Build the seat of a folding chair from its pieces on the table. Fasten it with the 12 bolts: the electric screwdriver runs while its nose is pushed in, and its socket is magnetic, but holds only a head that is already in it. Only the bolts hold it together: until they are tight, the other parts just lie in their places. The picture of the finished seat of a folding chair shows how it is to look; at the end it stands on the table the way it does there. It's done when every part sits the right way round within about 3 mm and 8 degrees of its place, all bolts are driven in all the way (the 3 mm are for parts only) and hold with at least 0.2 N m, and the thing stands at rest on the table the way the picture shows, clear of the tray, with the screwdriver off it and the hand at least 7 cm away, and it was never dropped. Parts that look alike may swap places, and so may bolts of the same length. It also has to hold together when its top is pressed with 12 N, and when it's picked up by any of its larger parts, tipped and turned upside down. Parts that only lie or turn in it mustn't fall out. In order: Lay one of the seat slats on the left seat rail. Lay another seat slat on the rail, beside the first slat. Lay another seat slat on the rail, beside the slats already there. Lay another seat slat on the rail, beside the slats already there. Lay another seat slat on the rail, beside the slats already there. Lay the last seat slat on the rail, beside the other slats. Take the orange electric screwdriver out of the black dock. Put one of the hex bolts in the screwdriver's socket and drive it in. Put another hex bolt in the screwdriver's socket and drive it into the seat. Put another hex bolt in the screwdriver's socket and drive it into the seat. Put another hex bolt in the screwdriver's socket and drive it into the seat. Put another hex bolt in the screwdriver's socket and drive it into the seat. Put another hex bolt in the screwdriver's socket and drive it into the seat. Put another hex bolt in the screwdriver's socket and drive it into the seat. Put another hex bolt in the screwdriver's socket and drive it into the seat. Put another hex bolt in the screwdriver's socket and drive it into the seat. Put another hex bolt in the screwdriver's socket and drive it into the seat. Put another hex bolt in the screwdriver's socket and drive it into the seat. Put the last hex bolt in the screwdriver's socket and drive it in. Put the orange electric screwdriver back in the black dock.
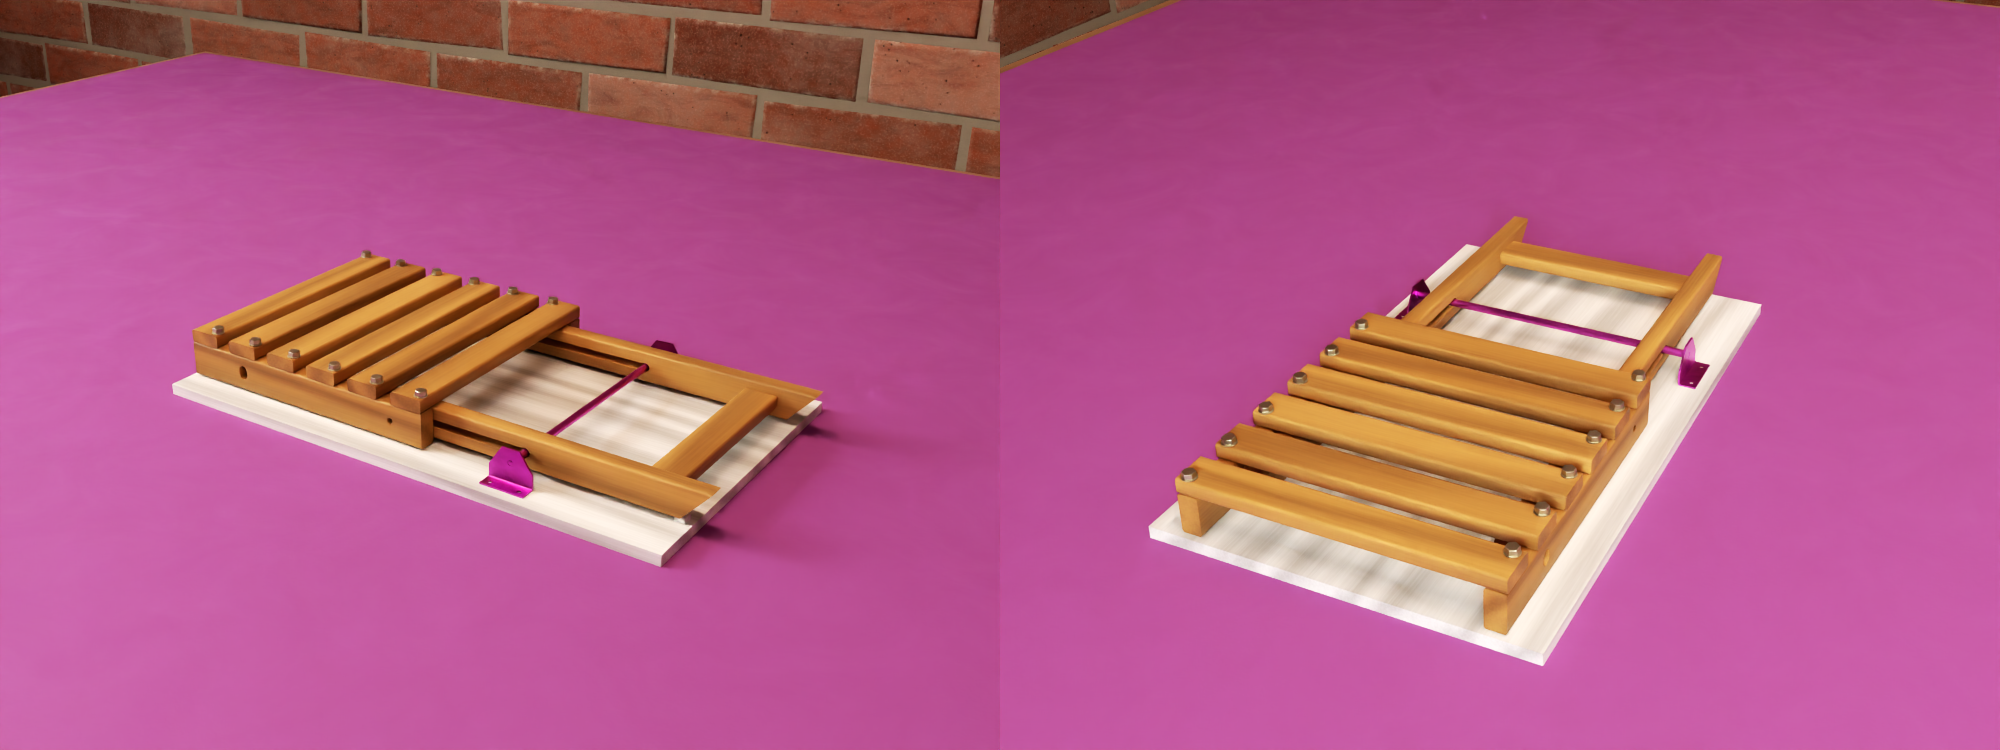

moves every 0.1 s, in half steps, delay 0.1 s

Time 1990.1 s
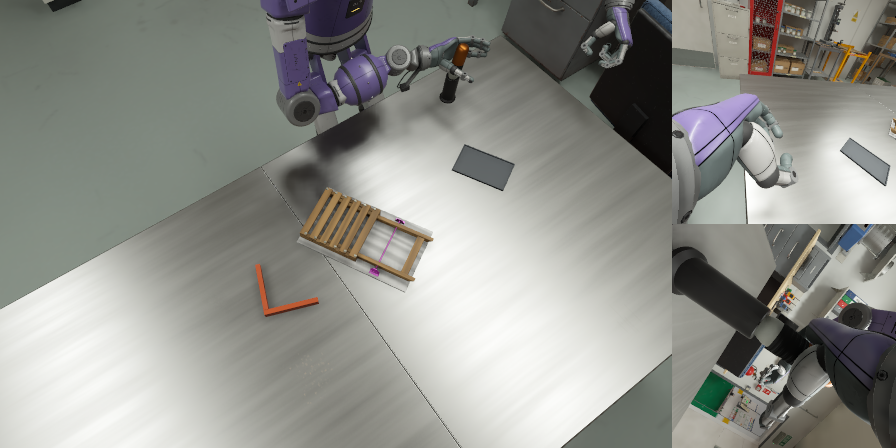C563 R586738489589503455545506589096t515488623i521605625m504606625r487607622e467735454 L661733484441570461445499583015t517474607i517432607m506456574r490460566e612700556

R476450510
R480430508
R487418506
R493412503
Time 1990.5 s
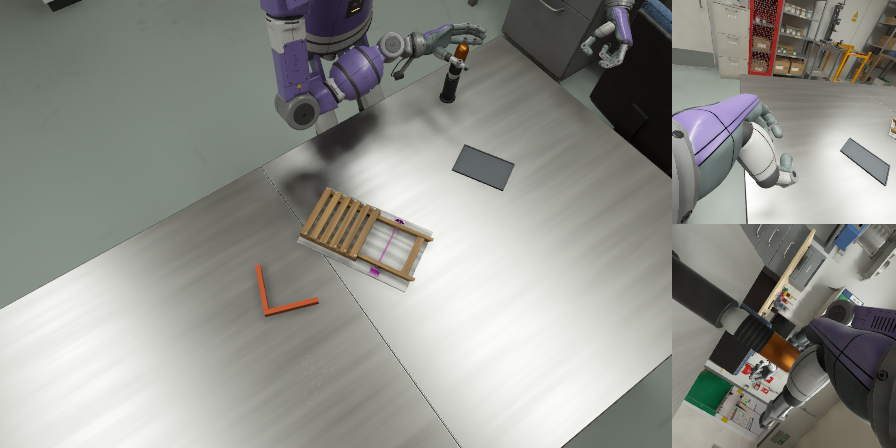C563 R582725491589503455545506589096t515488623i521605625m504606625r487607622e470732448 L661733484441570461445499583015t517474607i517432607m506456574r490460566e612700556

R497414504
R497426506
R497442506
R497462506
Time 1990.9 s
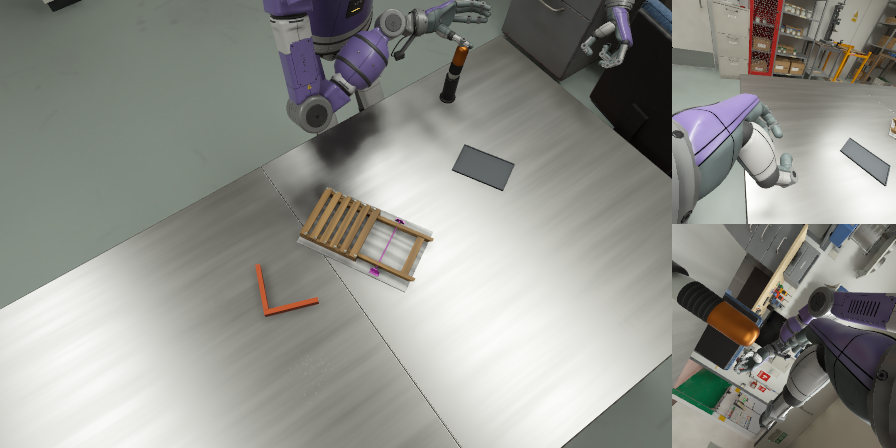C563 R581709492589503455545506589096t515488623i521605625m504606625r487607622e478729444 L661733484441570461445499583015t517474607i517432607m506456574r490460566e612700556

R499482504
R500492502
hold
hold
